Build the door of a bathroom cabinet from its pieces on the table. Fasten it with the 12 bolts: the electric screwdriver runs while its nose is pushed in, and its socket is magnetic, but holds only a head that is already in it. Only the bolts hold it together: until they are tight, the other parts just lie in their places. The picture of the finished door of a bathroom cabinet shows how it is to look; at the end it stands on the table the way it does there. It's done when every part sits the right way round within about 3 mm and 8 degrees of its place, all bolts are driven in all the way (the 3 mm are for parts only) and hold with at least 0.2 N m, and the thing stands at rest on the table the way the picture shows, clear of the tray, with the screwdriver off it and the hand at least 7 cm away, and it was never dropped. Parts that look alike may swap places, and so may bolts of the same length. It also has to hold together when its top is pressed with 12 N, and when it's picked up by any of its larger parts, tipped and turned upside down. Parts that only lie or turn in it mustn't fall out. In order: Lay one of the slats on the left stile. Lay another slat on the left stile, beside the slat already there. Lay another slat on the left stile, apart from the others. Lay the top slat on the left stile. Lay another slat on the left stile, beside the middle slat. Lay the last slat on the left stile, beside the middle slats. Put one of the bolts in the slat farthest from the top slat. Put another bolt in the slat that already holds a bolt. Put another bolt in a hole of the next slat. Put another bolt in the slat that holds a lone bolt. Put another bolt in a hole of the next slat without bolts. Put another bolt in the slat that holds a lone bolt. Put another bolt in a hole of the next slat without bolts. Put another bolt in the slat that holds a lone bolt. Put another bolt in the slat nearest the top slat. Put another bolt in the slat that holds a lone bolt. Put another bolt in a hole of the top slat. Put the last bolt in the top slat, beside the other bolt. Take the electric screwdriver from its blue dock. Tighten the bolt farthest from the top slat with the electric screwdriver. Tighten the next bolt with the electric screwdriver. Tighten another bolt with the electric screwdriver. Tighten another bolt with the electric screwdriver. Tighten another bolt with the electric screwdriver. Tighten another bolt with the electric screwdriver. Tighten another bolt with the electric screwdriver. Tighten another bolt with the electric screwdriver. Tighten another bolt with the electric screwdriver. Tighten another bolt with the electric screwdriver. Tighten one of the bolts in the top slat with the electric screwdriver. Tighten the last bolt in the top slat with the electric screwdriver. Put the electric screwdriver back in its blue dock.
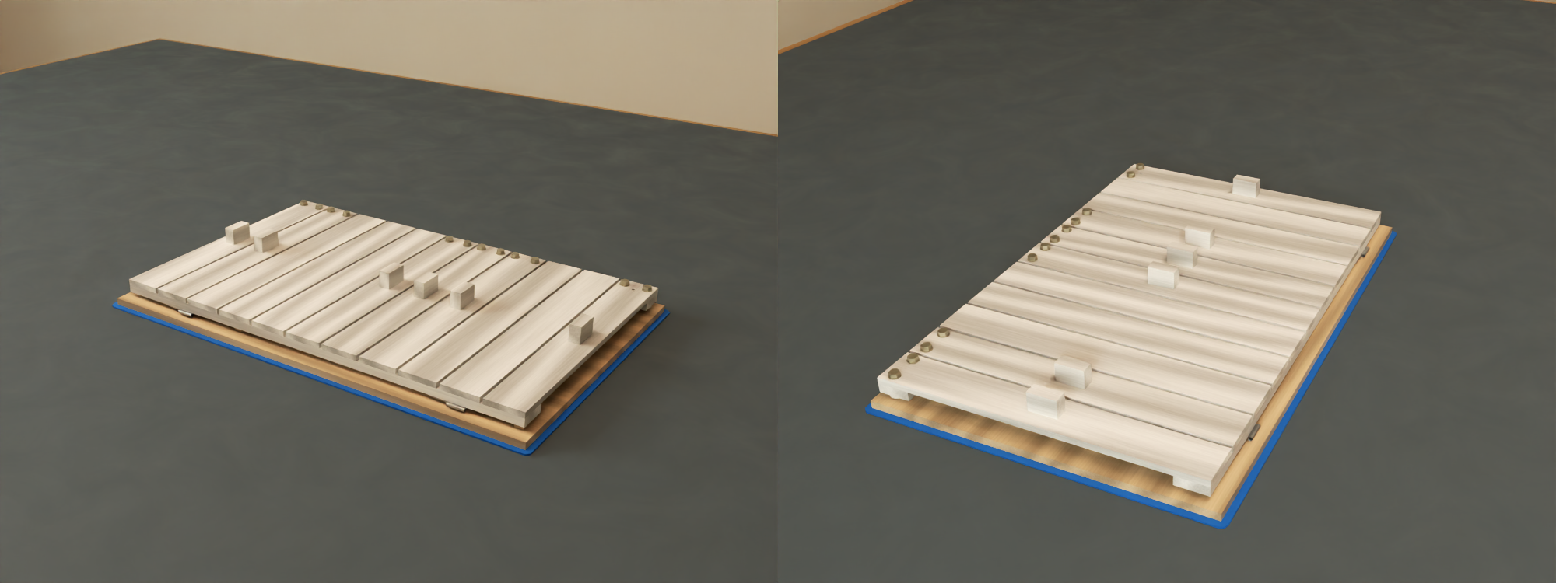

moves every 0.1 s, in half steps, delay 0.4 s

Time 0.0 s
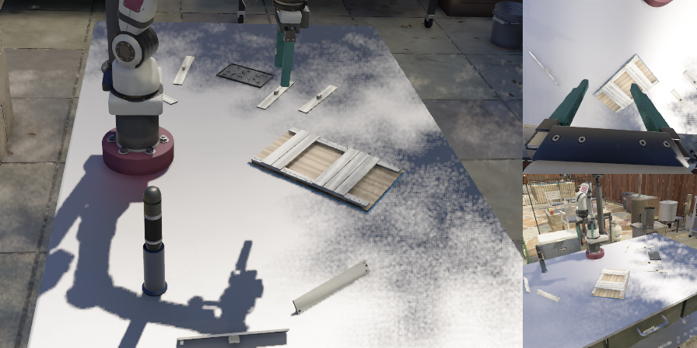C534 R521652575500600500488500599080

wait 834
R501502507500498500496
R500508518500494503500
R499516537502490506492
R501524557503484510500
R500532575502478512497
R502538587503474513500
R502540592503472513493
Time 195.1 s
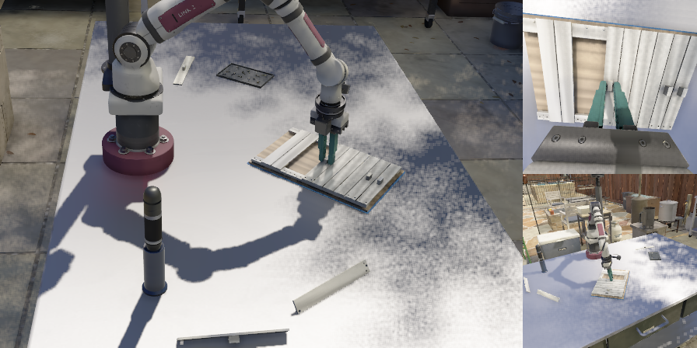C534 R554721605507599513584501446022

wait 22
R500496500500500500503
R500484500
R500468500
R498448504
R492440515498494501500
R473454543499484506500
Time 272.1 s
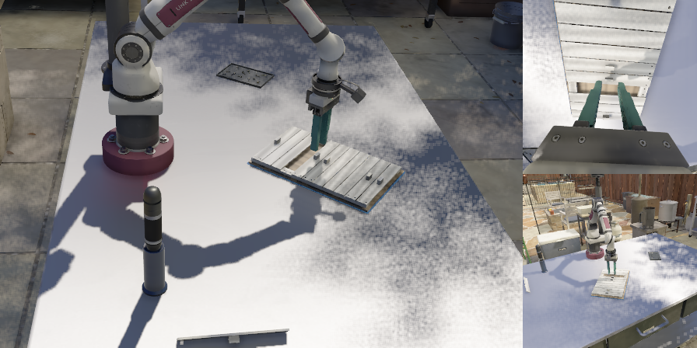C534 R548710606499600501442500419030

R463502403498550507500
R463502403498552507500
R463500403497552505500
R463500403495550504500
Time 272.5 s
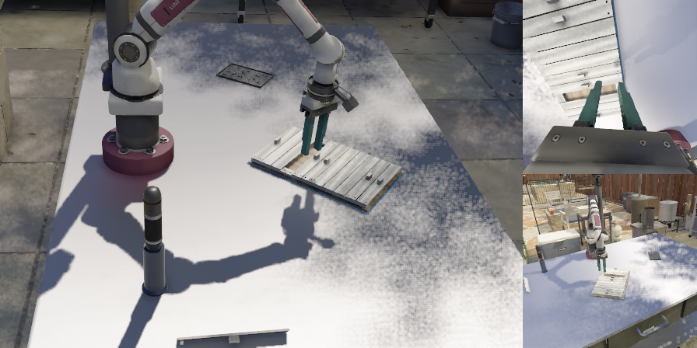C534 R541707588494600503418497442030

R462500401495550504494
R464498400495550504500
R464498400494550502500
R465498402494550502500
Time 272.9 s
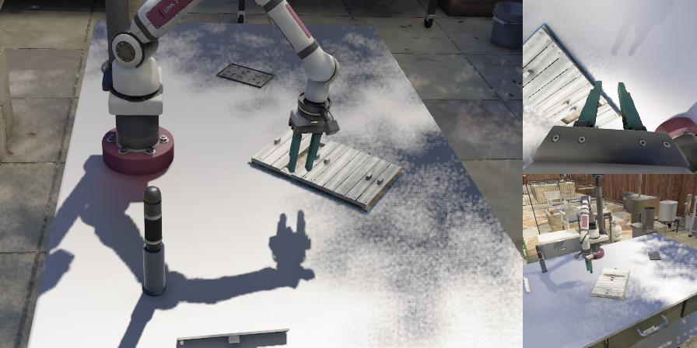C534 R534707567492600505403494476030

R465500402494550499500
R465500402494548499500
R465500402492546499500
R465500402492546499500
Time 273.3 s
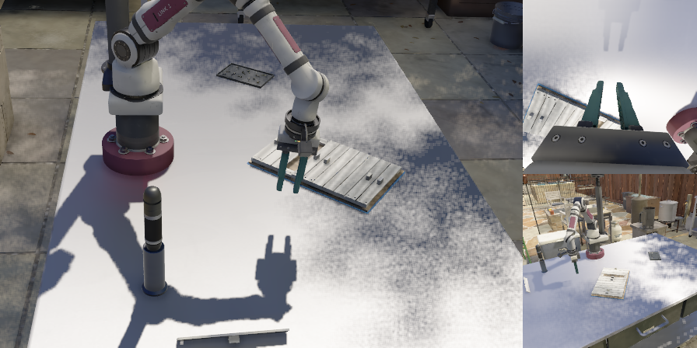C534 R526706547492600505401492513024

R465502402490546498500
R465502402490544498500
R465500402489544496500
R466500400488544495500
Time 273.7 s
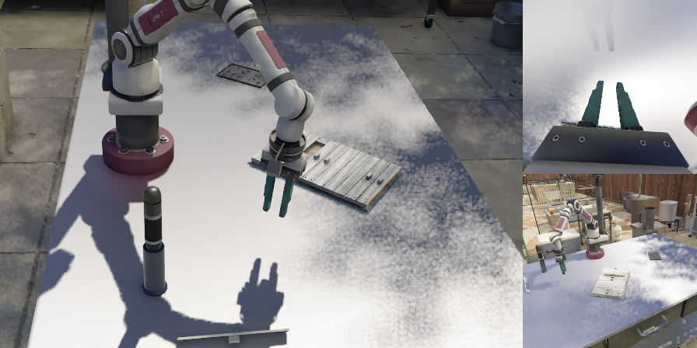C534 R518706523495600504414494550024

R468500399488542495500
R467500398488540495500
R467500398486540493500
R467500398485540492500
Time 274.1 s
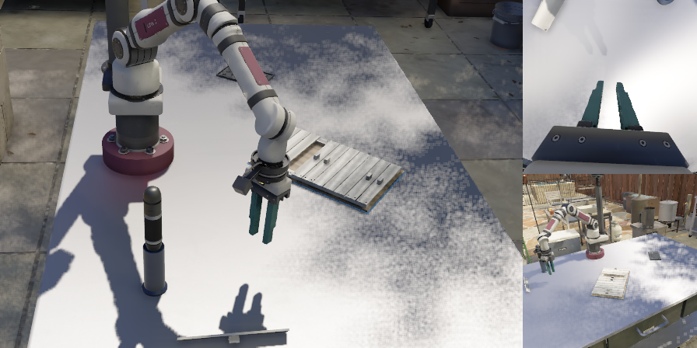C534 R512706505498600499431499573024

R465502399484538490500
R465508402482536491500
R469522416482532491500
R480542444486522493500
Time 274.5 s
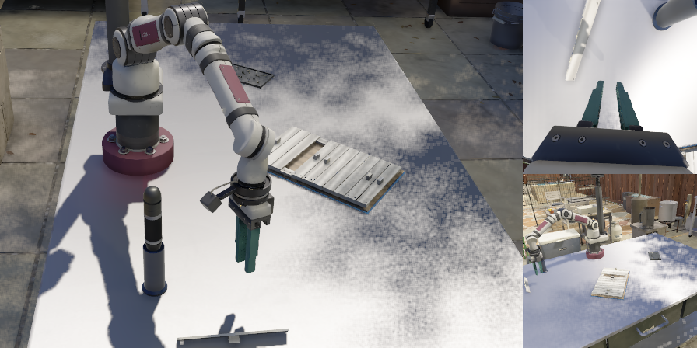C534 R505705484501600492456508589024

R488552471492512496500
R495546488
R497532497
R500516500497500500500
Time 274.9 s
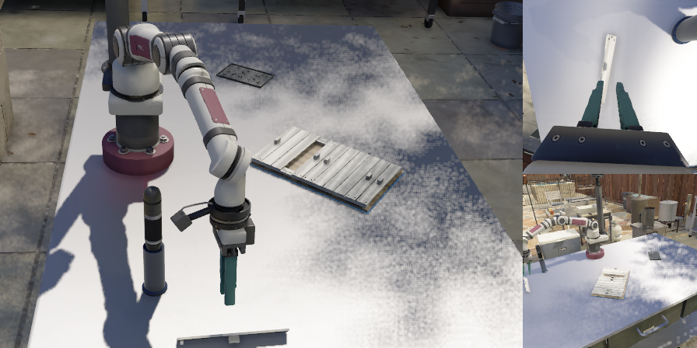C534 R498708465504598481479520596024

R500506500
hold
hold
hold
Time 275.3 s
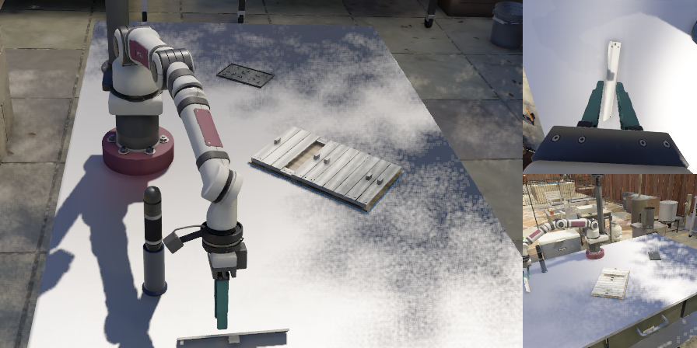C534 R497717463504598478483522596024

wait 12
R500504500
R500512497
R501522494
R501526494
R501524494
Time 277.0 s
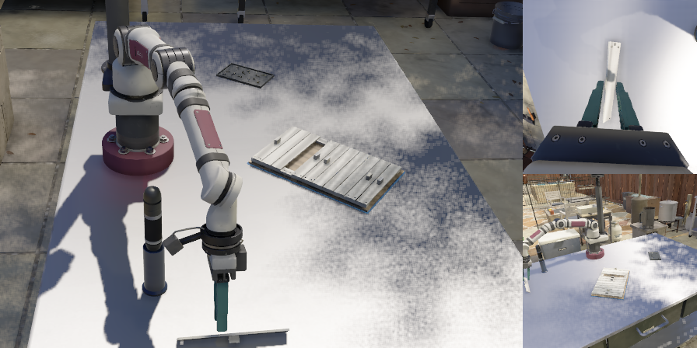C534 R497718463505597478483523596024

R500518497
R500512503
R498502507
R499494508
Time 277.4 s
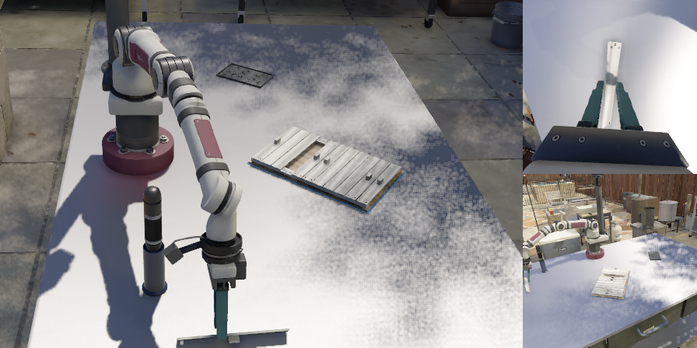C534 R497722462504597478483523596024

R499492508
R499494508
R498496510
R498496510
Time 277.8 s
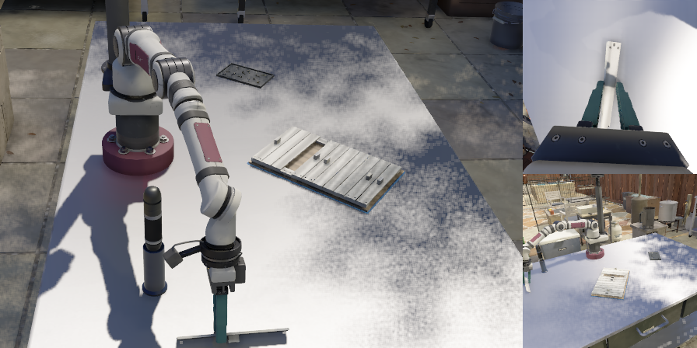C534 R497723463505597478483523596024

R498498507
hold
hold
hold
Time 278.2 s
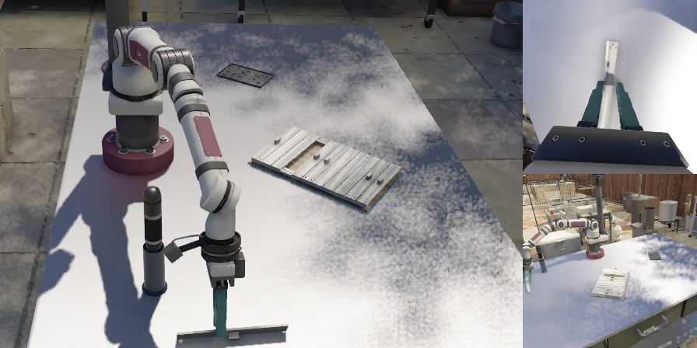C534 R497722465505597478483523596024

hold
R500498500500500500476
hold
R500500500
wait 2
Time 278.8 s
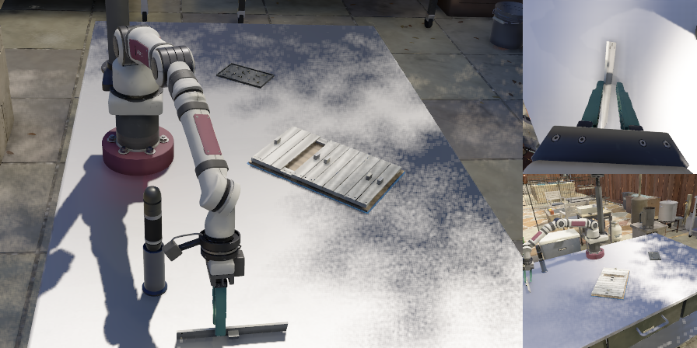C534 R497722465505597478483523596024

hold
hold
hold
hold
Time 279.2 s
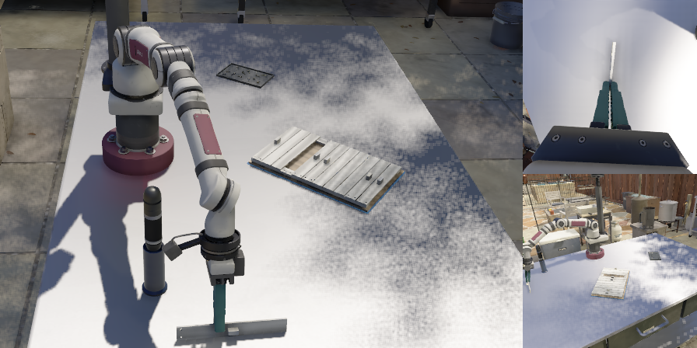C534 R497722465505597478483523596002

hold
hold
hold
R500500500500500500521
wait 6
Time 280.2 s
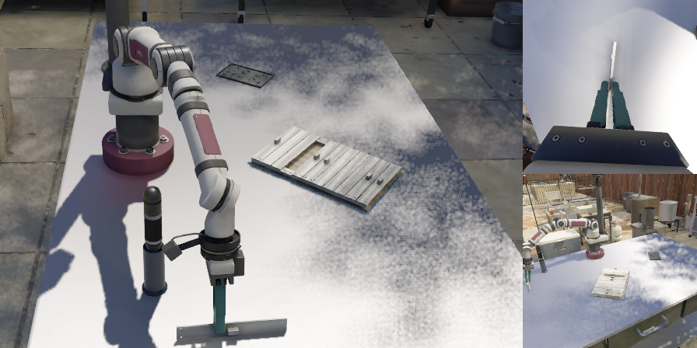C534 R497722465505597478483523596022

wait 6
R500500503
R499502506
R499502508
R498502510
R498504510
R498506510
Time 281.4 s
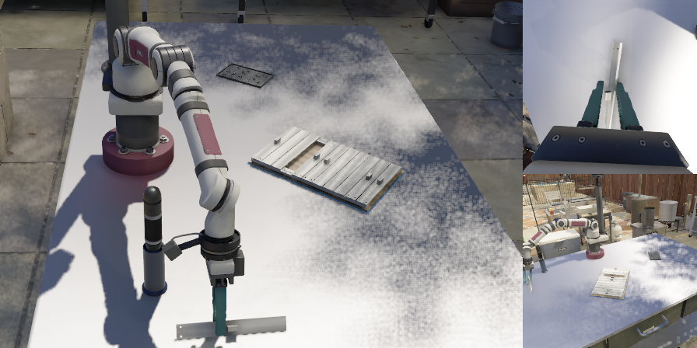C534 R497722466505597478483523596024

R499504508
R499502506
hold
hold
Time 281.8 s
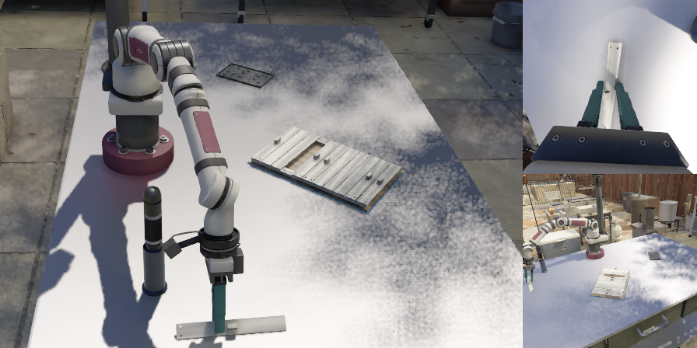C534 R496723468505597478483523596024

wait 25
R500498500
R500486500
R500476500500504500500
R500474500502514496500
R503480500503526495500
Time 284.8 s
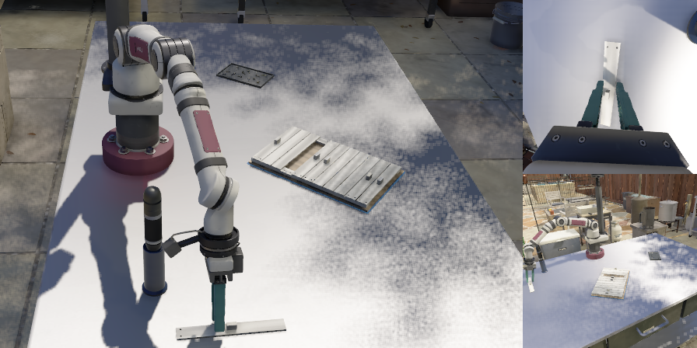C534 R496723469505597478483523596023

R506490501504540492500
R508498501504554489500
R508502501505560488500
R508502501505562488507
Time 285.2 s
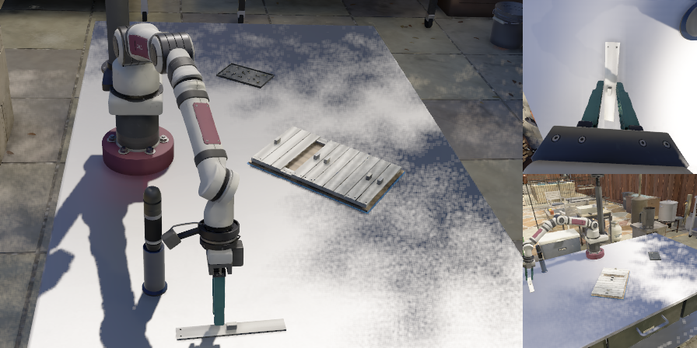C534 R496718468505597478493522597023

R508502501505562488500
R509502498505564488500
R508504501505564488500
R508502501505564488500
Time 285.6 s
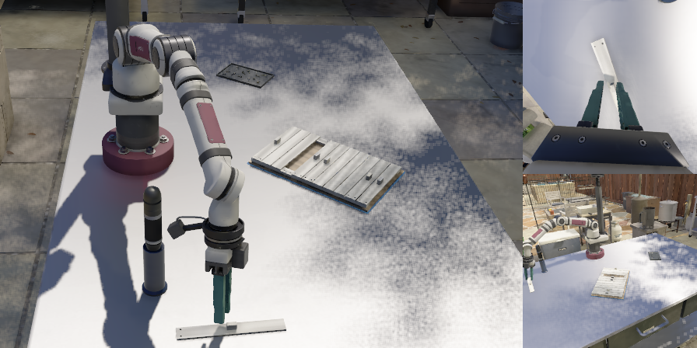C534 R498718468503598480541517589023

R508502501505562491500
R510502499505562491500
R510502499502558490500
R507506499502552490500
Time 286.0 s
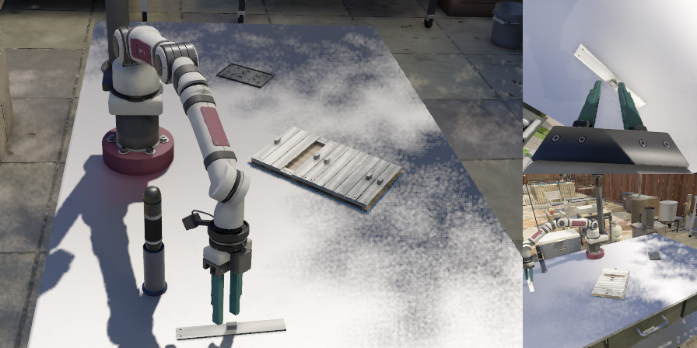C534 R499719469502598482579509560030

R504512499502536493500
R502518499502522496500
R502522499
R500520500
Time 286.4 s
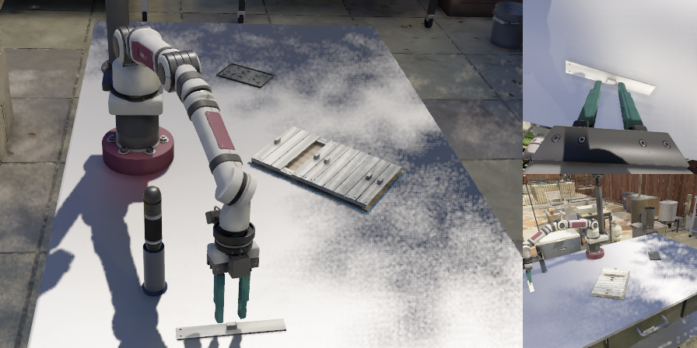C534 R501719469501599483596503527030

R500512500
R500504500
hold
hold
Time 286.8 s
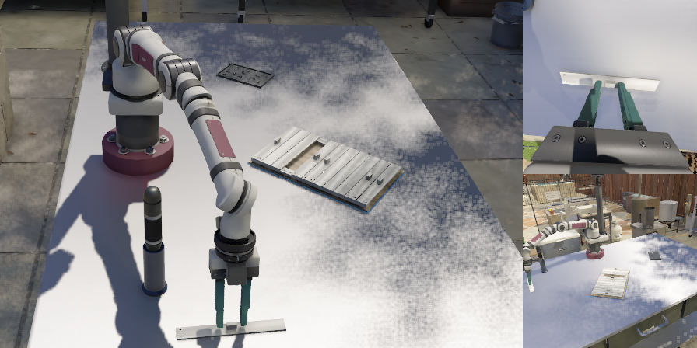C534 R501724469501599484598501518030

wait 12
R500500500500500500470
hold
hold
hold
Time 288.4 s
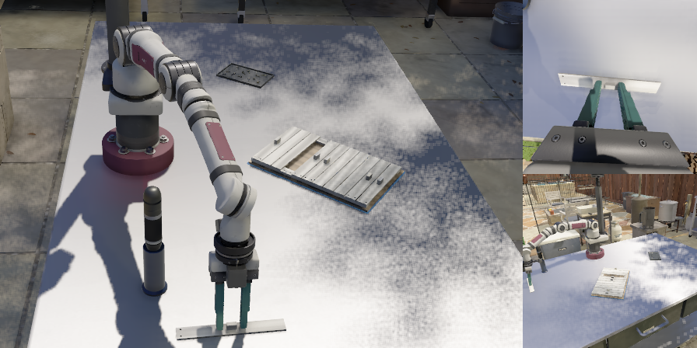C534 R501724469502599484598501518030

hold
hold
hold
hold
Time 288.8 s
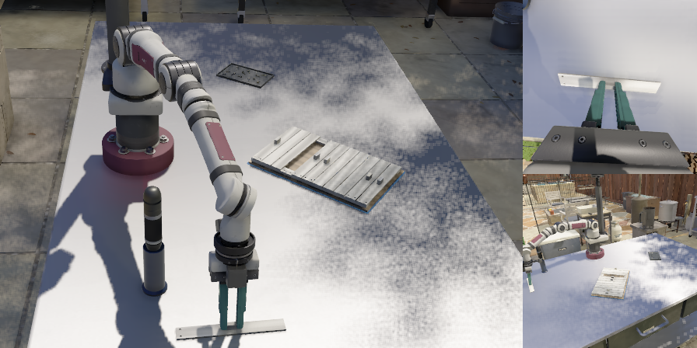C534 R501724469502599484598501518017

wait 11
R500496500
R500484500
R501468502
R501448504501500502500
R502434512
R508436535505498503500
R514448561509496505500
R521472584512496508500
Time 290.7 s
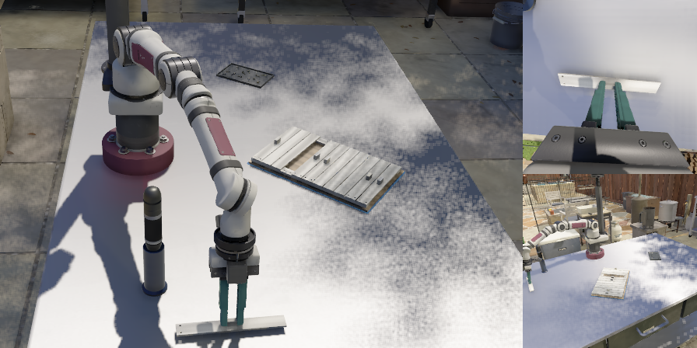C534 R501719469502599484598501518017

R525490599513494510500
R527498605512492508500
R527500605511492507500
R526502603511490507500
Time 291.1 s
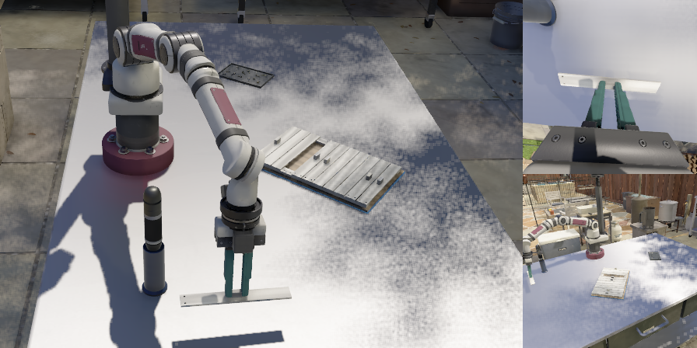C534 R504707478499599487598503520017

R526502600508488506500
R528500602508488506500
R528500602507488505500
R526500600504486505500
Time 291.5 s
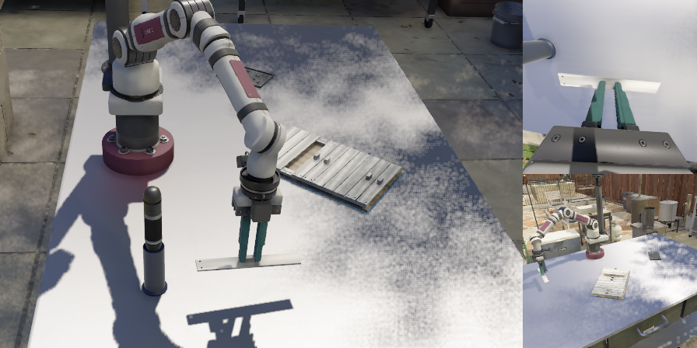C534 R509706499494600493596507526017

R526498600503484503500
R529498601503484503500
R528498599503484500500
R531500599503482500500
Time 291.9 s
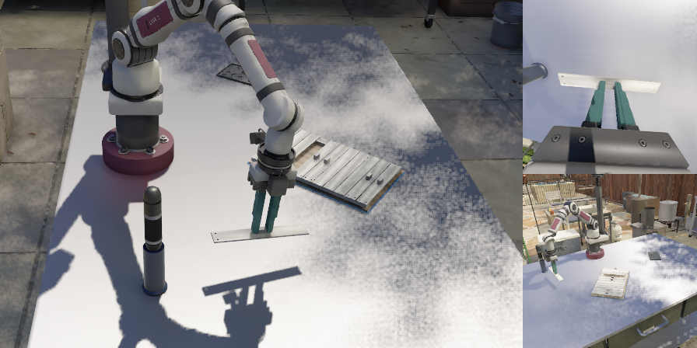C534 R515706520491599495593510534017

R531500599500480500500
R531500599499480498500
R529500598500480497500
R529500598502478496500
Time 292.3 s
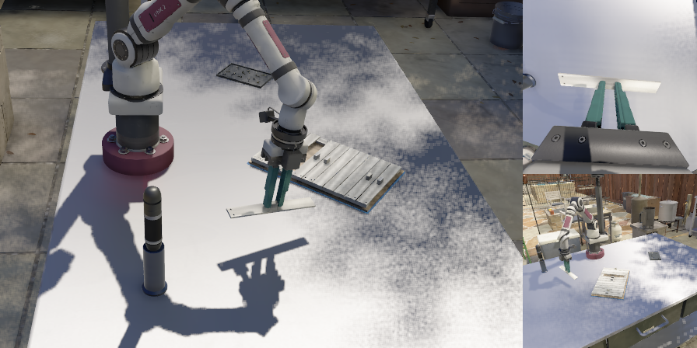C534 R521705541490599494588512546017

R529500598501478494500
R531502599499478493500
R531502599501478492500
R532500601502476490500
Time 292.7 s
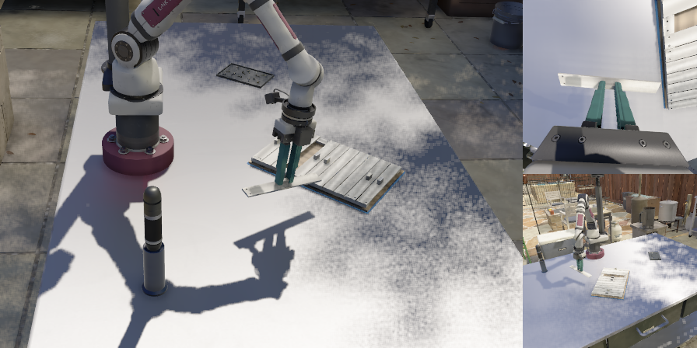C534 R527705562492599491581512558017

R532500601502478490500
R530500602501478489500
R529504598503480487500
R530514589504482489500
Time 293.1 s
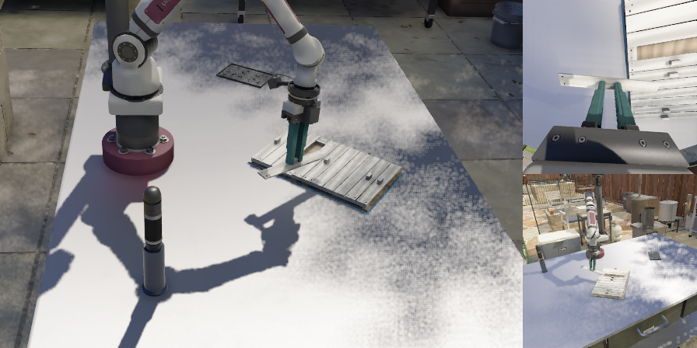C534 R533705582499599488571509570017

R525528573505484491500
R515544550505490493500
R508552525503496495500
R503544510
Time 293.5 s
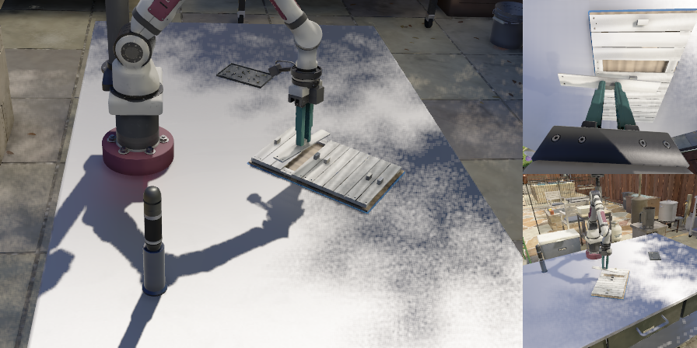C534 R541707605509599489558504581017

R501532504
R501516502
hold
R500500500
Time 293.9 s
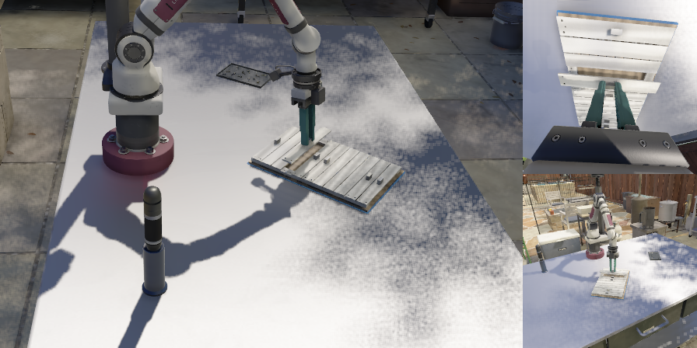C534 R543715612513599491555501584017

hold
hold
hold
hold
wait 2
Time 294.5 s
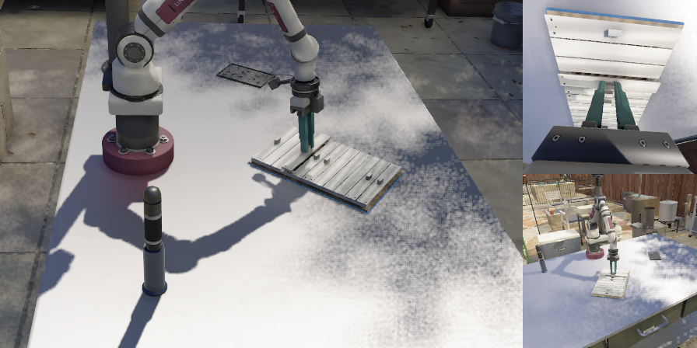C534 R543718612513599491555500584017

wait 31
R500504500
R500508500498500501500
R500510500
R500508500
R500508500
R500506500
R500506500
hold
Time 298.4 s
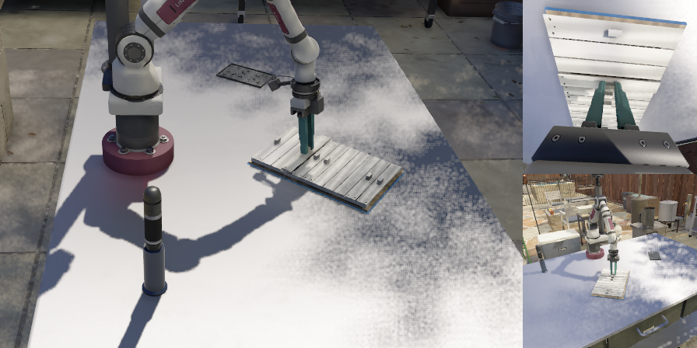C534 R543720612513599490555501584017

R500504500
hold
hold
hold
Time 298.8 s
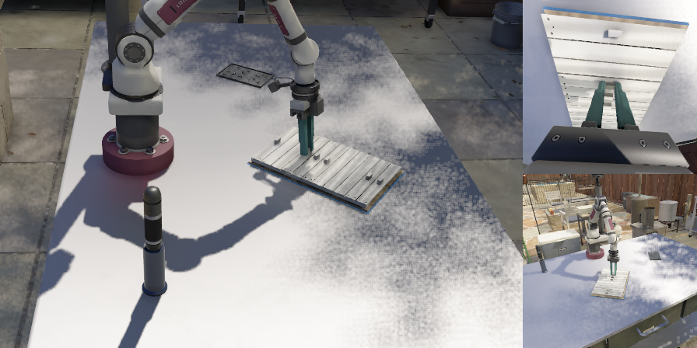C534 R543720612513599490554501584017

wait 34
R500502500500500500514
R500502500500500500513
hold
hold
hold
hold
hold
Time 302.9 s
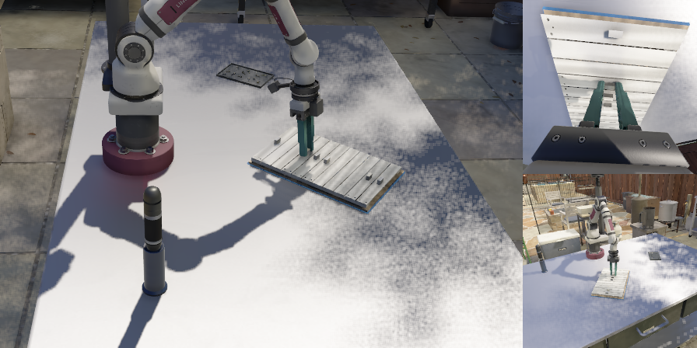C534 R543721612513599490554501584031

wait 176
R500494500
R500482500
R498464501500498500500
R498446504498496501500
R493444519500486503495
R482460544501464507500
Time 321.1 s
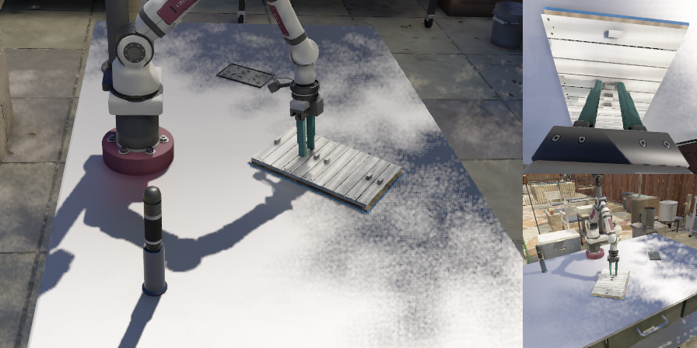C534 R543719612513599490554501584030

R474478566499446511500
R470494577500438513500
R469504578502436512500
R469506581503436510500
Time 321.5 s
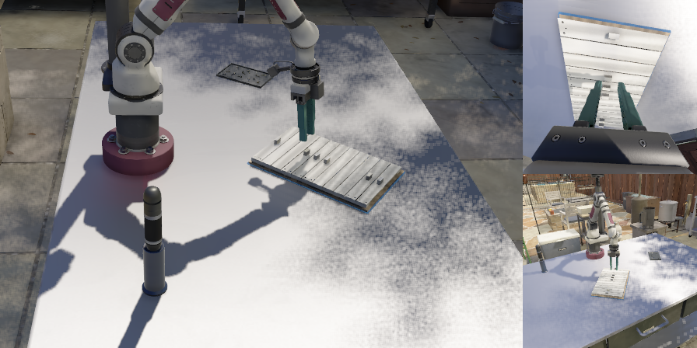C534 R541709616512599492543502590025

R469506581503436510497
R470506582505434509500
R470506582506434508500
R469506581505436506500
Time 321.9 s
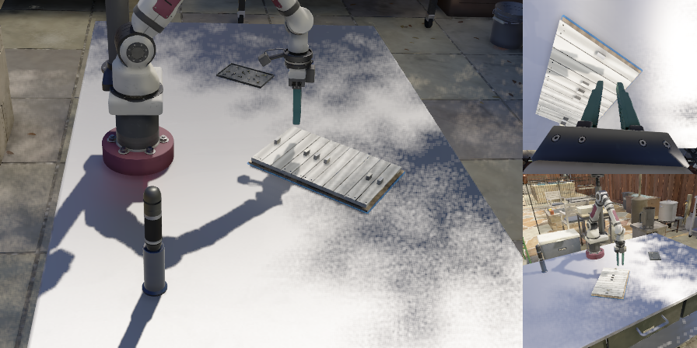C534 R534708635506600497492504600022

R469504581507436505496
R469504581508434506500
R469504581509434505500
R470504582511436504500
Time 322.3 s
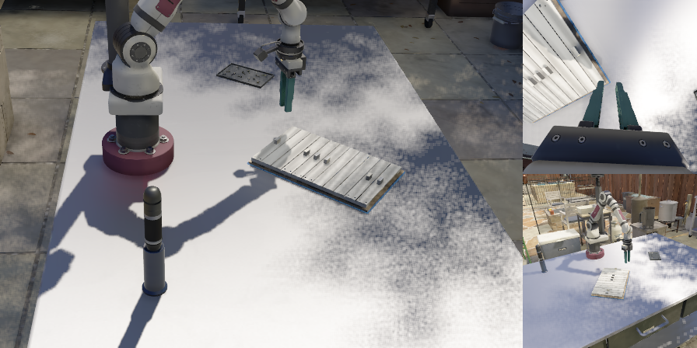C534 R528709653502600501447500585018

R468504584510436502497
R467504582511436501500
R467504582514436501500
R467504585514434501500
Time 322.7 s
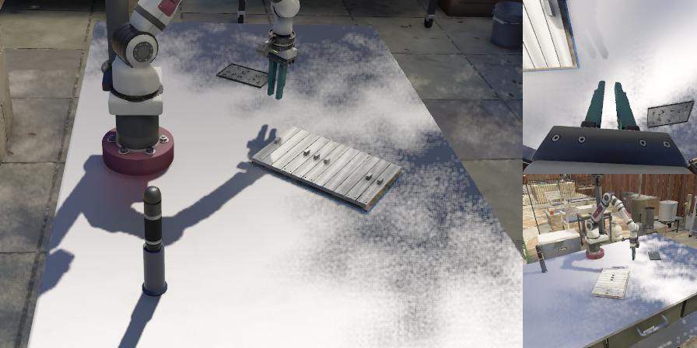C534 R521710670496600506414494551015

R465504586514436498500
R465504586516436497500
R467504585519436497496
R468504587519436497500
